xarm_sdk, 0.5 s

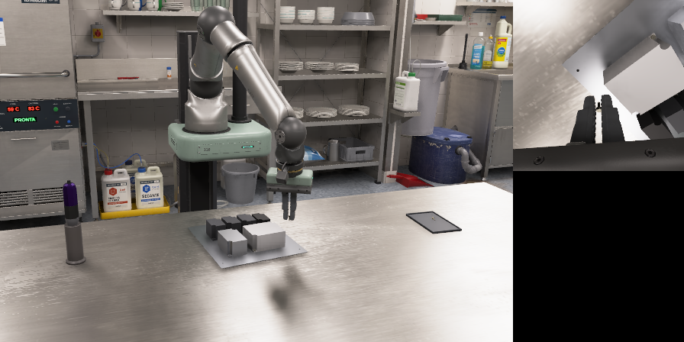R 585 86 99, -11 7 -99, -49 -87 0, 6. Base. Camera 1755 -408 595, -91 31 -29, 32 95 2
arm.set_servo_cartesian([584.6, 86.2, 99.2, -179.8, 7.4, -29.2])
arm.set_gripper_position(46)
base.move(0.0, 0.0, 0.0)

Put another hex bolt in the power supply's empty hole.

arm.set_servo_cartesian([608.5, -29.8, 90.9, -180.0, 25.0, -35.7])
arm.set_gripper_position(0)
